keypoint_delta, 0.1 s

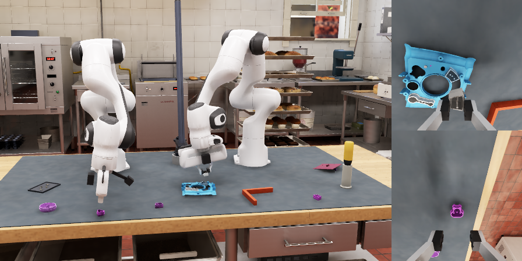R -335 540 1449, -13 99 -3, 19 0 -98, 38. L 41 531 1742, 14 99 5, 95 -15 28, 19. Camera 612, 0 20 98, 100 0 0

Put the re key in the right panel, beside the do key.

R500500500 L507523492484502492521496503
